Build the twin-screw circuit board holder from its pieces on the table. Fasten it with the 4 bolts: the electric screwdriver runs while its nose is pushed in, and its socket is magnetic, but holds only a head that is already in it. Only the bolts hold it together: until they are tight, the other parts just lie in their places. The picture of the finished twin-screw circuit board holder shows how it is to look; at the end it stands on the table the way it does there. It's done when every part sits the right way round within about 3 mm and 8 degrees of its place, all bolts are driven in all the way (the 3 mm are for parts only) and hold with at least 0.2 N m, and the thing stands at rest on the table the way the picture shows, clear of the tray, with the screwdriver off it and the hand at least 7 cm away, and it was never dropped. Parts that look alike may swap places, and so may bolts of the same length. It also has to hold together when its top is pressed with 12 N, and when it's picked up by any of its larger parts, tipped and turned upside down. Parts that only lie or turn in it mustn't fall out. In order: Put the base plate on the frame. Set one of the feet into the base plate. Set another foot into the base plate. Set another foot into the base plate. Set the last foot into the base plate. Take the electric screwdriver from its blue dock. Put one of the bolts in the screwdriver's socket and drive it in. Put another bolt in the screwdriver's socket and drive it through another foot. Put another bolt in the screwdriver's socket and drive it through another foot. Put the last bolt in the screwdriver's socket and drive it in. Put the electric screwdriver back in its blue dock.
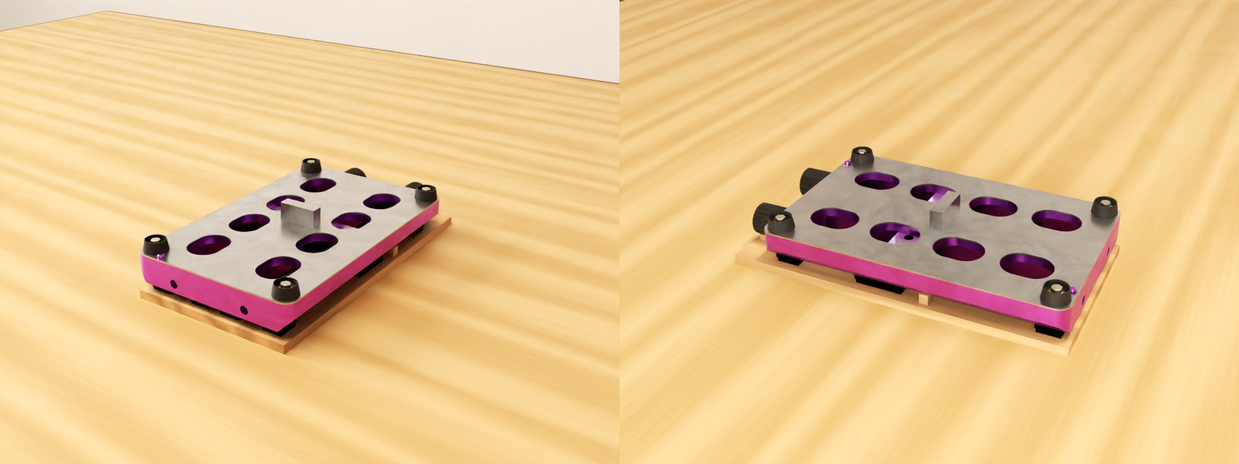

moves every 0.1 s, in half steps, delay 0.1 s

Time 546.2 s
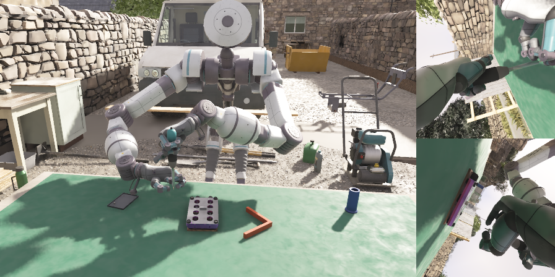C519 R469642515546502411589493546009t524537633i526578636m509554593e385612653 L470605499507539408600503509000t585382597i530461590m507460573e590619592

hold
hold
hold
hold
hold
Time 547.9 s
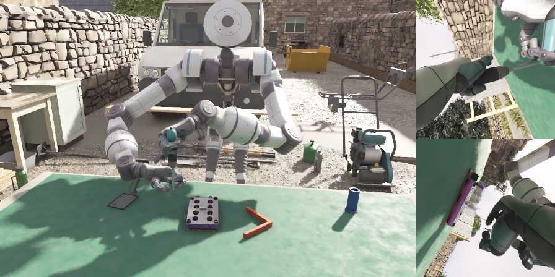C519 R469642515546502411589493546009t524537633i526578636m509554593e385612653 L470604499507539408600503509000t585382597i530461590m507460573e590619592

hold
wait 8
R497500507t500497500i500504499 L501496503
R494500517t500495500i499505499 L503494503
R488498532501500503500t500496500 L507490505
R486498544500502506500i500502500 L508488507
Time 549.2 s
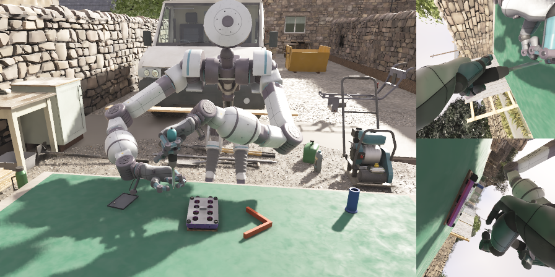C519 R468642516546502411589493546013t524535633i526582635m509554593e384612654 L471604499507539408600503509000t585382597i530461590m507460573e591619592

R482496553501504513500 L514486509502502501500
R481496557506506519500 L519490511
R475494550511506528500 L527492514502504501500
R473498543514506531500 L530496518502506501500
R468498535518506532500 L532500516501508498500
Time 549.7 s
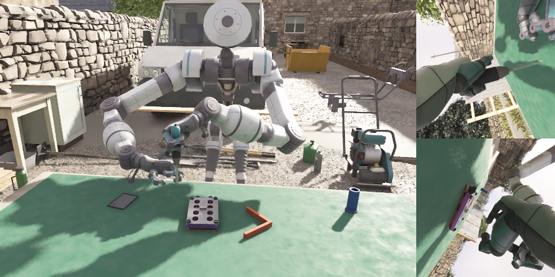C519 R464642528541511410591503542016t524533633i526584635m509554593e374603665 L474602502505539408600503507000t585382597i530461590m507460573e595619592

R467502530522506532500 L534504517501510498500
R464502523526506529500 L532506518502510501500
R463504520528504528500 L532508518502510501500
R460506515531502526500 L530510518502508501500
R459506512531500525500 L528510517502508501500
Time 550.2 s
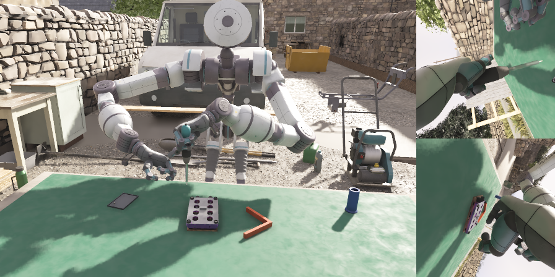C519 R455644536530536412590519539016t524533633i526584635m509554593e366580666 L482603506498539408600503499000t585382597i530461590m507460573e607619594

R459508508534498523500e504430465 L528510517502510501500
R459508506535498522500 L529512515503510499500
R459506502535496522500 L530514516503510499500
R459510502537496520500 L530516516502508501500
R460508498536494518500 L530516516502508501500
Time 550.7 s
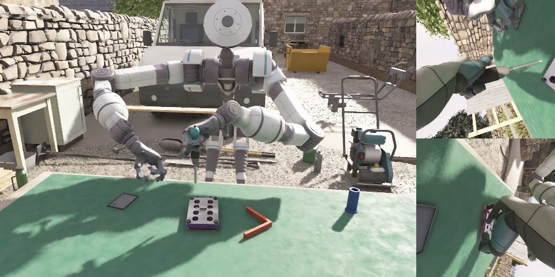C519 R444647539522563425585525546016t524533633i526584635m509554593e367565660 L489606510491539408600503491000t585382597i530461590m507460573e618618597

R458510497536492518500 L528516517502508501500
R458512497537490516500 L526514516502510501500
R458514497537490516500 L526518516503510499500
R456516496537488516500 L527520512503508499500
R455516494535488515500 L525522514502508501500
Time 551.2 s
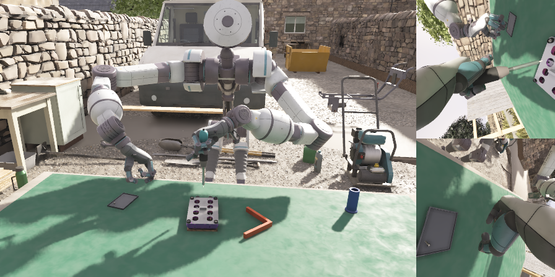C519 R433650540516584449579521558016t524533633i526584635m509554593e372560648 L495611514484539409599503484000t585382597i530461590m507460573e629617602

R457516490536486513500e552494425 L525522514502508501500
R459518491536486513500 L526520512500508500500
R459520491536484513500 L523522513503508499500
R454522491534484513500 L523524513503506499500
R452524491532482512500 L519524511502506501500
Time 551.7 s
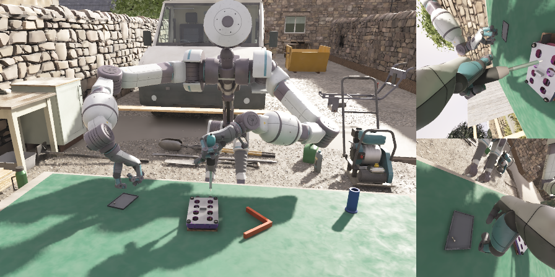C519 R421655539510597477569510571016t524533633i526584635m509554593e384559631 L501616518478539411597503478000t585382597i530461590m507460573e638616606

R453522489529484513500 L515526510
R457522490524486511500 L512520509
R462522492519490507500 L509516505503502499500
R472518496511492504500 L507510505
R485512499507494503500 L503506503
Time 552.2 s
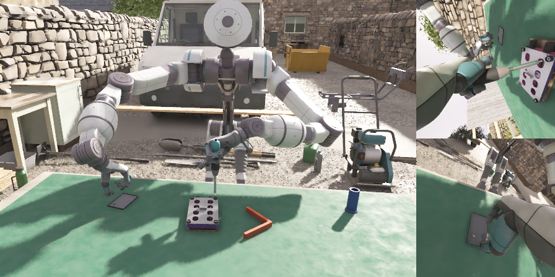C519 R408660538503600500560498580016t524533633i526584635m509554593e400567615 L505622520476539411597503475000t585382597i530461590m507460573e643616609

R494504500 L501502503
hold
hold
R502502501
hold
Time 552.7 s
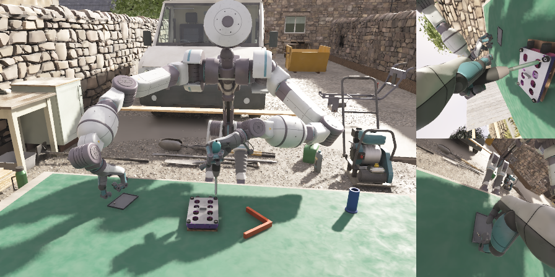C519 R406661538502600503558496581016t524533633i526584635m509554593e404569613 L505623520475540412597503475000t585382597i530461590m507460573e644615610

hold
hold
hold
hold
hold
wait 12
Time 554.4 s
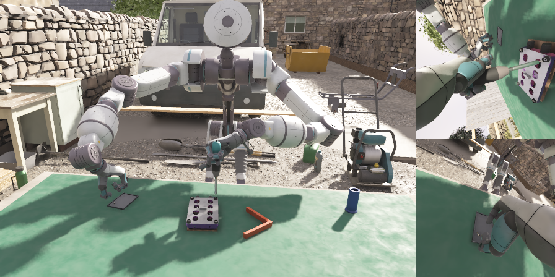C519 R406662538502600503558496582016t524533633i526584635m509554593e404569613 L505623520475540412597503475000t585382597i530461590m507460573e644615610

hold
hold
hold
hold
hold
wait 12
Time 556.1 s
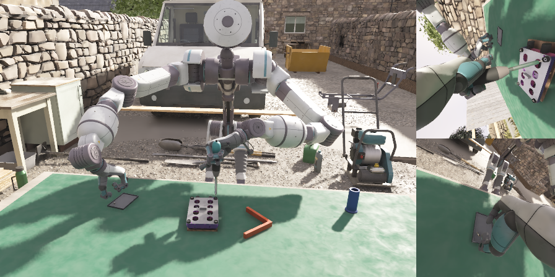C519 R406662538502600503558496582016t524533633i526584635m509554593e404569613 L505623520475540412597503475000t585382597i530461590m507460573e644615610

hold
hold
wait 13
L500502500
L498504499
L497506501
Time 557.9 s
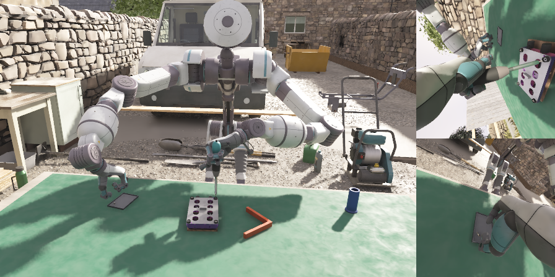C519 R406662538502600503558496582016t524533633i526584635m509554593e404569613 L505623520475540412597503475000t585382597i530461589m507460573e644615610

L497506501
L499508502
L499506502
hold
L502500501
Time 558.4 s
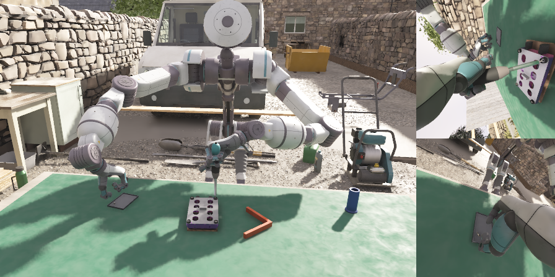C519 R406662538502600503558496582016t524533633i526584635m509554593e404569613 L505625520475540412597503475000t585382597i530461589m507460573e643617610

L502502501
hold
L499502502
L500498500
hold
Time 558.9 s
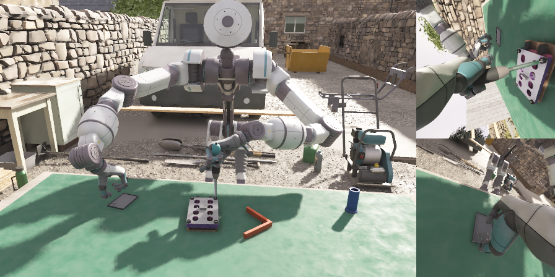C519 R406662538502600503558496582016t524533633i526584635m509554593e404569613 L505626520475540412597503474000t585382597i530461589m507460573e643617610

L500498500
hold
hold
hold
hold
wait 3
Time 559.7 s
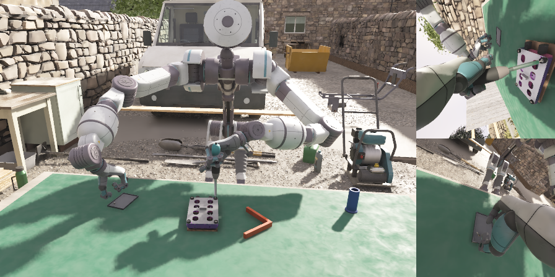C519 R406662538502600503558496582016t524533633i526584635m509554593e404569613 L505626520475540412597503475000t585382597i530461589m507460573e643617610

hold
hold
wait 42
L500496500
L500494500
hold
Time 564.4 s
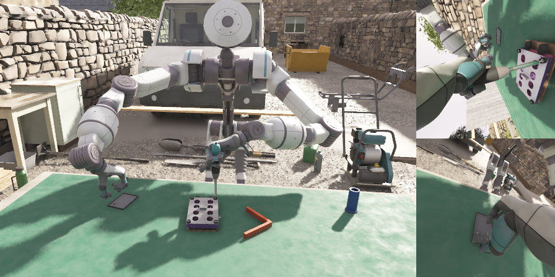C519 R406662538502600503558496582016t524533633i526584635m509554593e404569613 L505626520475540412597503475000t585382597i530461589m507460573e643617610

L501498503
hold
hold
L500500500
L500502500
hold
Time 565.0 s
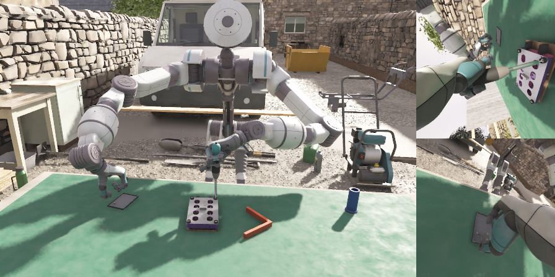C519 R406662538502600503558496582016t524533633i526584635m509554593e404569613 L505625520475540412597503475000t585382597i530461589m507460573e643617610

L499502502
L502502501
L502504501
L500498500
hold
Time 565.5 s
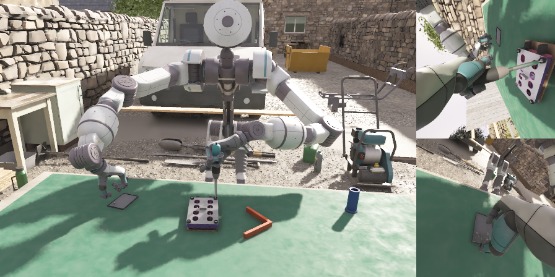C519 R406662538502600503558496582016t524533633i526584635m509554593e404569613 L505626520475540412597503475000t585382597i530461589m507460573e644617610

hold
hold
hold
hold
hold
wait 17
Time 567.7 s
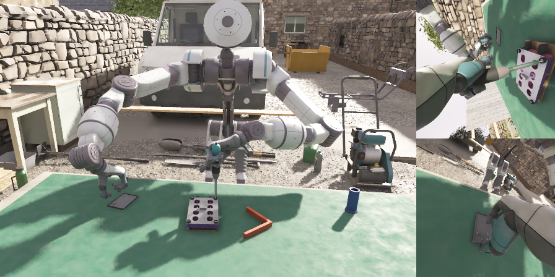C519 R406662538502600503558496582016t524533633i526584635m509554593e404569613 L505626520475540412597503475000t585382597i530461590m507460573e643617610

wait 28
L502498501
L502496501
hold
L499496502
hold
hold
L499500502
hold
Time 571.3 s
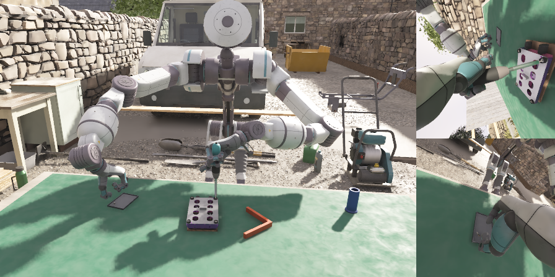C519 R406662538502600503558496582016t524533633i526584635m509554593e404569613 L505625520475540412597503475000t585382597i530461590m507460573e644616610

hold
L500500500
L502502501
hold
L502502501
hold
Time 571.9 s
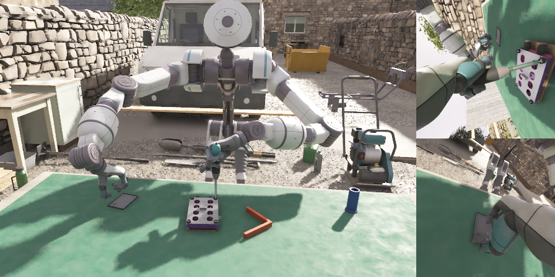C519 R406662538502600503558496582016t524533633i526584635m509554593e404569613 L505626520475540412597503475000t585382597i530461590m507460573e644617611

L500502500
L499502502
L501504503
L501504503
hold
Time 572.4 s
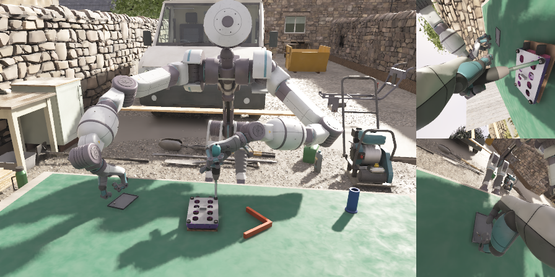C519 R406662538502600503558496582016t524533633i526584635m509554593e404569613 L505627520475540412597503474000t585382597i530461590m507460573e644617611

L499502502
L497502501
hold
L500498500
hold
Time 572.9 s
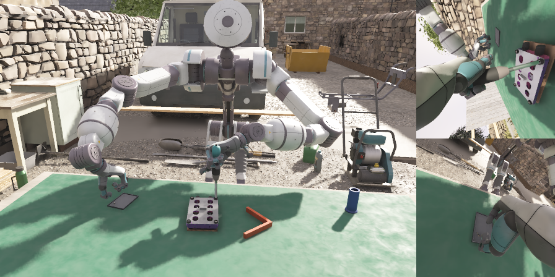C519 R406662538502600503558496582016t524533633i526584635m509554593e404569613 L505628520475540412597503474000t585382597i530461589m507460573e643617611

hold
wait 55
L499500502
L499504502
L499510502
L500512500
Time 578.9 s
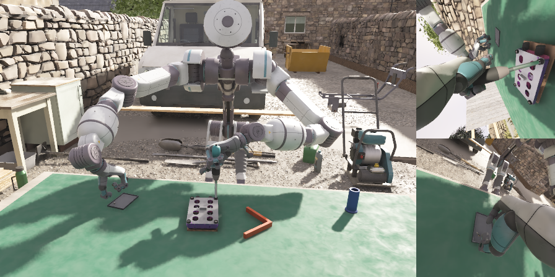C519 R406662538502600503558496582016t524533633i526584635m509554593e404569613 L505628520475540412597503474000t585382597i530461589m507460573e643617611

hold
hold
L500508500
L499510497
hold
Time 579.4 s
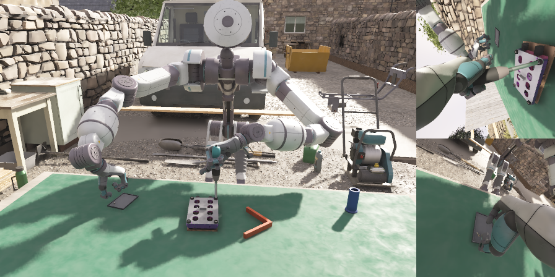C519 R406662538502600503558496582016t524533633i526584635m509554593e404569613 L505628520475540412597503474000t585382597i530461589m507460573e643617611

hold
hold
hold
L500508500
L501508498
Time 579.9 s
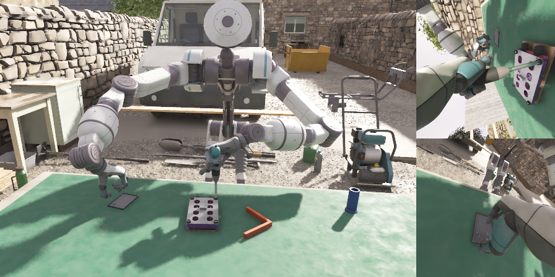C519 R406662538502600503558496582016t524533633i526584635m509554593e404569613 L505629520475541412597503474000t585382597i530461589m507460573e643617610

hold
L501510498
hold
hold
hold
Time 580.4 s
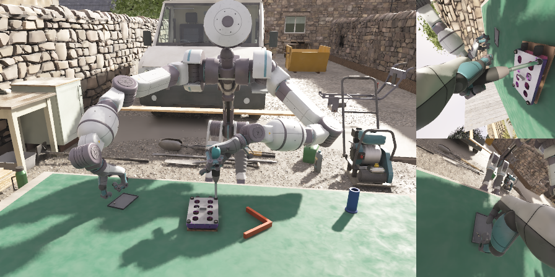C519 R406662538502600503558496582016t524533633i526584635m509554593e404569613 L505629520475541412597503474000t585382597i530461589m507460573e643617610

hold
L502508501
hold
L501510503
hold
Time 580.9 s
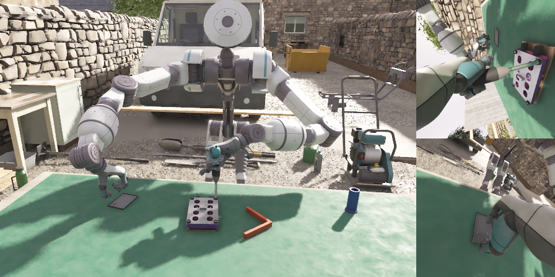C519 R406662538502600503558496582016t524533633i526584635m509554593e404569613 L505629520475541412597503475000t585382597i530461589m507460573e643617611

hold
hold
L499508502
hold
L497510501
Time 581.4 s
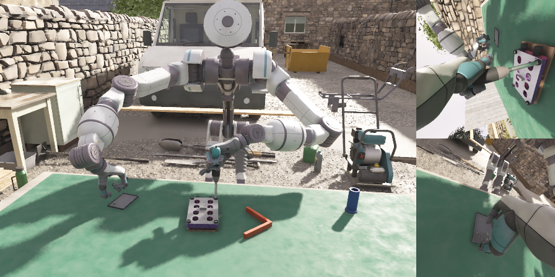C519 R406662538502600503558496582016t524533633i526584635m509554593e404569613 L505629520475541412597503475000t585382597i530461589m507460573e643617611

hold
L498510499
hold
hold
hold
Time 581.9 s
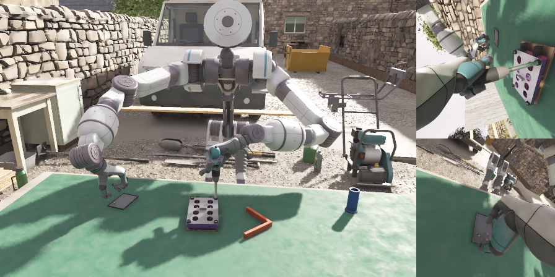C519 R406662538502600503558496582016t524533633i526584635m509554593e404569613 L505629520475541412597503474000t585382597i530461589m507460573e643617611

L499508497
hold
L500510500
hold
L502508501
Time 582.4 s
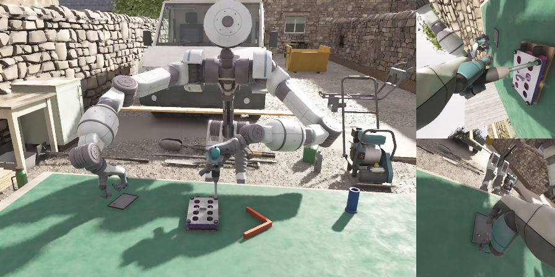C519 R406662538502600503558496582016t524533633i526584635m509554593e404569613 L505630520475541412597503474000t585382597i530461589m507460573e643617610

hold
hold
L500510500
hold
hold
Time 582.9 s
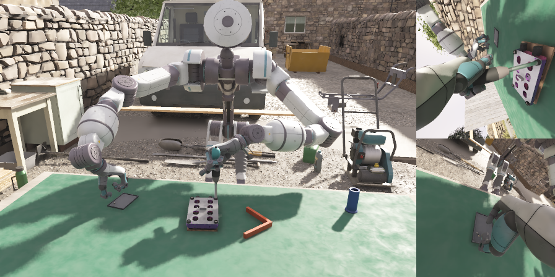C519 R406662538502600503558496582016t524533633i526584635m509554593e404569613 L505630520475541412597503474000t585382597i530461589m507460573e643617611

hold
L500510500
hold
hold
hold
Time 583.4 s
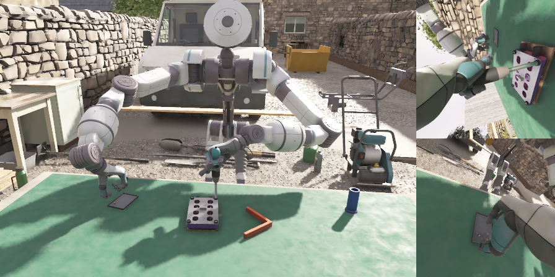C519 R406662538502600503558496582016t524533633i526584635m509554593e404569613 L505630520476541412597503475000t584381597i530462589m507460572e643618611

hold
L500510500
hold
hold
hold
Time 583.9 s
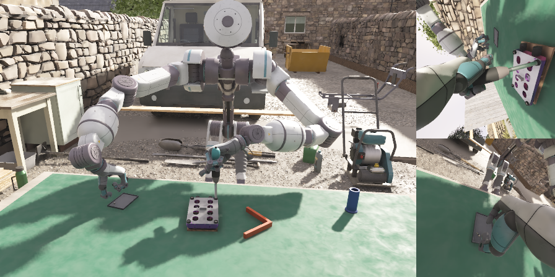C519 R406662538502600503558496582016t524533633i526584635m509554593e404569613 L505630520476541412597503475000t585382597i530462589m507460572e643618611

hold
hold
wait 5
Le510484495
hold
hold
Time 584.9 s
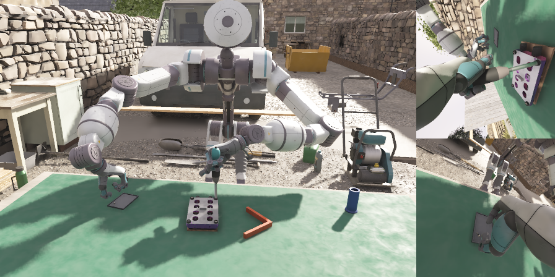C519 R406662538502600503558496582016t524533633i526584635m509554593e404569613 L505630520476541412597503475000t584382597i530462589m507460572e643616610

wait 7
L500508500
L502504501
L501500503
L503496503
L500492504
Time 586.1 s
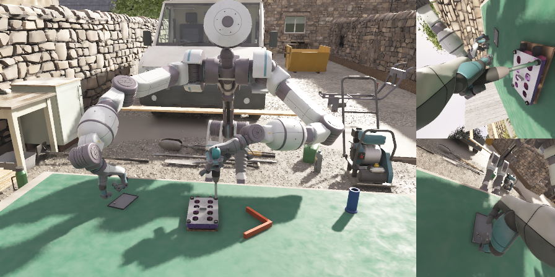C519 R406662538502600503558496582016t524533633i526584635m509554593e403569613 L505630520476541412597503475000t584382597i530461589m507460572e644615609

L501488503
L499484502
L499478502
L501478503
L501484503
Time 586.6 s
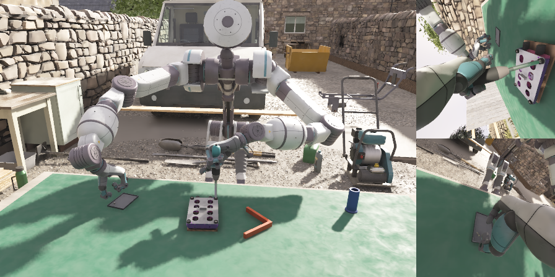C519 R406662538502600503558496582016t524533633i526584635m509554593e403569613 L505627520475539411597503475000t585382597i530461589m507460573e645614609

L500488500
L500490500
hold
hold
hold
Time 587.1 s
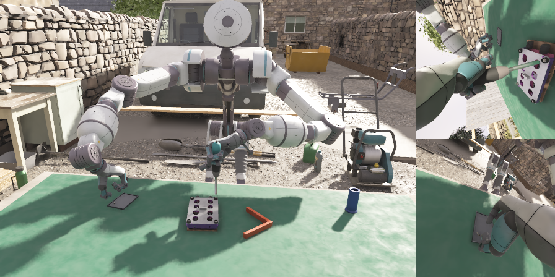C519 R406662538502600503558496582016t524533633i526584635m509554593e403569613 L505624520475540412597503475000t585382597i530461589m507460573e645613609

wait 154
Rt500501500
R499506502t500504500i500496500
R497516501t500505500i500495500
R497530501500502500500
R496538500i501495500
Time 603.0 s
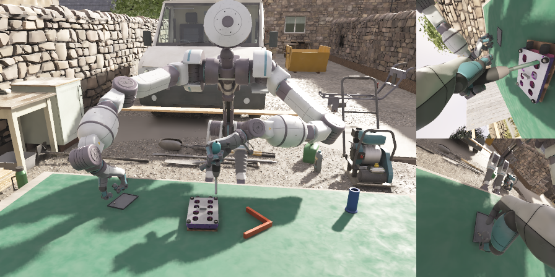C519 R406664538502600503558496581010t524537633i526580635m509554593e404570613 L505624520475540412597503475000t585382597i530461589m507460573e645613609

R496538500500502500500t500501500i501495500
R495530502500502500500t500501500
R499518502t500502500
R499508502t500504500
R499504502t500501499i500498499m500500499 L499498502
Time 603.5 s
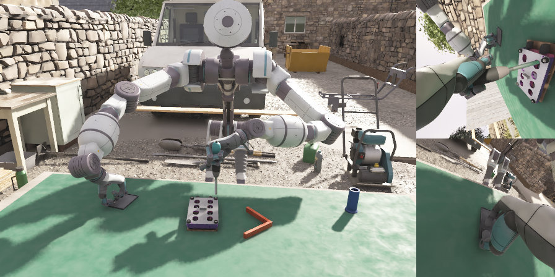C519 R405671538502600503559496580005t524539633i527574635m509554593e406576612 L505624520475540412597503475000t585382597i530461589m507460573e645613609

Rt501504498i501495498m500500497
Rt501506497i501493497m500499496
Rt500500501i499503501m500500499
Rt499499501i499505502m500500503
Rm500500503
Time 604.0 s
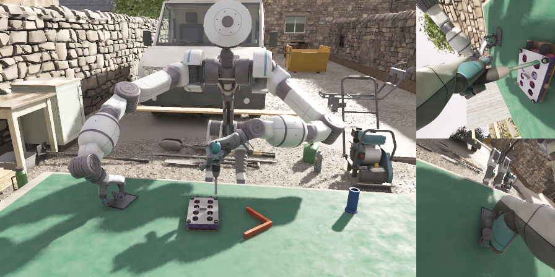C519 R405672539502600503559496580000t525544632i527572634m509554590e407576612 L505624520475540412597503475000t585382597i530461589m507460573e645613609

Rt500499501m500500502
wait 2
R500502500
hold
R500504500
hold
R499504502
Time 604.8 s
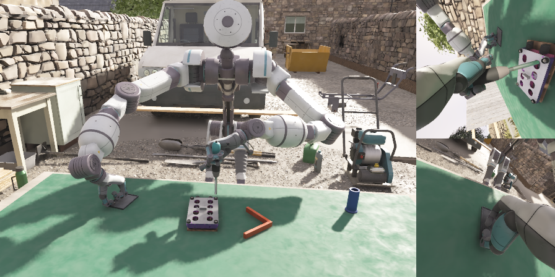C519 R405672538502600503559496580002t524542633i527574635m509554593e407576612 L505624520475540412597503475000t585382597i530461589m507460573e645613609

R499504502
R499506502
R500500500
hold
hold
